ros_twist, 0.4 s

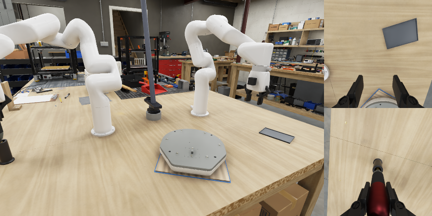R 172 -723 202, 0 0 -100, -28 96 0, 33. L 391 419 191, 0 1 -100, 100 0 0, 60. Camera 979 -419 456, -84 41 -34, 43 90 2

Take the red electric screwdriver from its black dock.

right_twist: {linear: {x: -0.002, y: 0.004, z: 0.172}, angular: {x: 0.00, y: 0.00, z: 0.00}}
right_gripper: {position: 0.000}
left_twist: {linear: {x: 0.000, y: 0.000, z: 0.000}, angular: {x: 0.00, y: 0.00, z: 0.00}}
left_gripper: {position: 0.060}
